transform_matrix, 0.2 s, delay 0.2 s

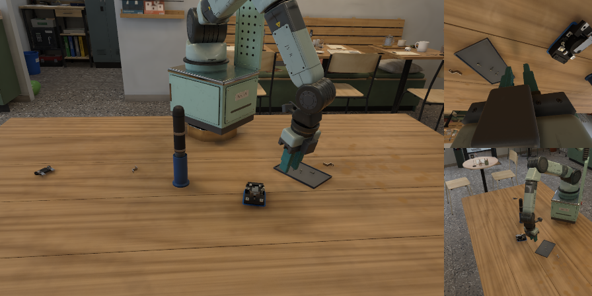R 139 404 66, -9 -23 -97, 94 -33 -1, 24. Camera 868 742 508, -70 -55 -45, -63 77 3
matrix: 0.321 0.943 -0.089 0.139 0.915 -0.333 -0.226 0.404 -0.243 -0.008 -0.970 0.066; gripper: 0.024

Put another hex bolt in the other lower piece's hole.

matrix: -0.156 0.986 0.064 0.117 0.894 0.169 -0.414 0.408 -0.419 -0.008 -0.908 0.063
